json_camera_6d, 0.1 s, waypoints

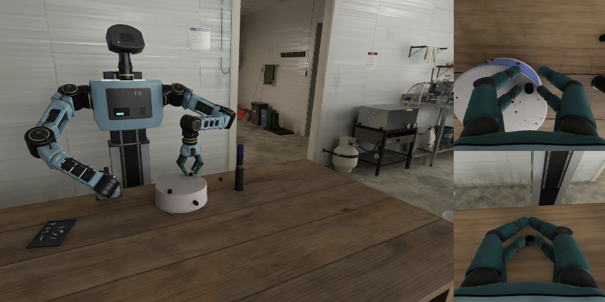R -504 181 1148, -35 26 90, 92 -10 39, 0, tips 19 -7 130, 19 5 131, -19 15 131, -19 -14 131. L -166 87 1197, -8 91 40, 90 -12 43, 26, tips 19 21 131, 19 -21 131, -19 -21 131, -19 21 131. Base. Camera 1320, 2 -95 -30
{"right": {"position": [-0.504, 0.181, 1.148], "rotation": [-0.187, -0.962, 0.201, 0.917, -0.098, 0.387], "gripper": 0.000, "thumb": [0.019, -0.007, 0.130], "index": [0.019, 0.005, 0.131], "middle": [-0.019, 0.015, 0.131], "ring": [-0.019, -0.014, 0.131]}, "left": {"position": [-0.166, 0.087, 1.197], "rotation": [-0.438, -0.394, 0.808, 0.896, -0.116, 0.430], "gripper": 0.026, "thumb": [0.019, 0.021, 0.131], "index": [0.019, -0.021, 0.131], "middle": [-0.019, -0.021, 0.131], "ring": [-0.019, 0.021, 0.131]}, "base": [0.000, 0.000, 0.000]}

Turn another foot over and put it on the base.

{"right": {"position": [-0.504, 0.181, 1.148], "rotation": [-0.192, -0.959, 0.209, 0.917, -0.100, 0.385], "gripper": 0.000, "thumb": [0.019, -0.004, 0.129], "index": [0.019, -0.001, 0.128], "middle": [-0.019, 0.008, 0.128], "ring": [-0.019, -0.006, 0.128]}, "left": {"position": [-0.166, 0.086, 1.198], "rotation": [-0.438, -0.395, 0.808, 0.896, -0.115, 0.430], "gripper": 0.026, "thumb": [0.019, 0.020, 0.131], "index": [0.019, -0.021, 0.131], "middle": [-0.019, -0.020, 0.131], "ring": [-0.019, 0.021, 0.131]}, "base": [0.000, 0.000, 0.000]}
